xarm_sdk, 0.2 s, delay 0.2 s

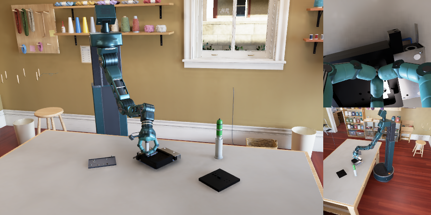R 612 129 809, 0 0 -100, -96 29 0, 6, tips 0 -11 136, 10 6 136, -10 6 137. Base. Camera 2071 -161 1548, -92 24 -30, 26 97 -3
arm.set_servo_cartesian([611.7, 129.0, 808.6, 179.9, 0.1, -106.7])
arm.set_gripper_position(34)
arm.move_thumb(0.0, -11.4, 136.4)
arm.move_index(9.6, 5.5, 136.4)
arm.move_middle(-9.8, 5.7, 136.9)
base.move(0.0, 0.0, 0.0)

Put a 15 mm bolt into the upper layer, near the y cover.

arm.set_servo_cartesian([611.7, 129.1, 808.6, 179.8, 0.0, -106.7])
arm.set_gripper_position(59)
arm.move_thumb(0.0, -13.4, 136.4)
arm.move_index(11.6, 6.5, 136.4)
arm.move_middle(-11.8, 6.7, 136.9)
